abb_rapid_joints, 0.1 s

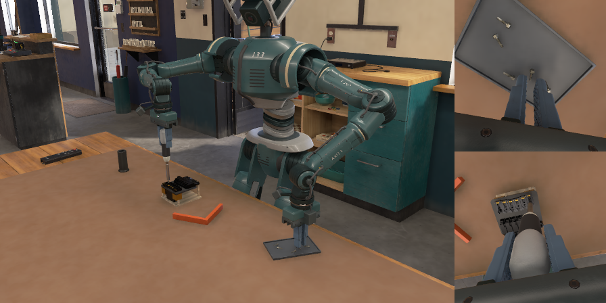R joints 79 39 -86 111 81 -91 71, 412 -127 218, 0 0 -100, 2 -100 0, 34. L joints 24 80 -61 99 72 -56 109, 323 456 28, 0 -1 -100, -100 5 0, 11. Torso joints 459. Base. Camera 1211 1233 722, -59 -74 -33, -77 63 -3
T_ROB_R: MoveAbsJ [78.8,38.5,-85.7,111.0,80.9,-90.5,70.7], vmax, fine, tool0;
T_ROB_R: g_MoveTo 34.3;
T_ROB_L: MoveAbsJ [23.9,79.5,-61.5,98.7,72.2,-55.5,109.0], vmax, fine, tool0;
T_ROB_L: g_MoveTo 10.7;
Set_torso [459.1];
Set_base [0.0,0.0,0.0];

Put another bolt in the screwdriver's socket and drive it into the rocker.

T_ROB_R: MoveAbsJ [78.9,38.7,-85.6,111.4,80.8,-90.6,71.0], vmax, fine, tool0;
T_ROB_R: g_MoveTo 0.3;
Set_base [0.1,0.0,0.0];
